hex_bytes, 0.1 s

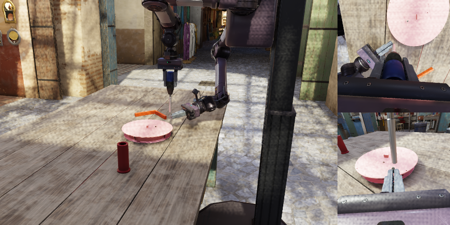R 25 447 1380, -90 20 -39, -40 0 92, 2. L 9 286 1377, 1 100 0, -97 1 25, 37. Base. Camera 1273, 0 30 96, 100 -1 0

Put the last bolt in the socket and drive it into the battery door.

800800800800800800F978077F1825800800800FFD800800800
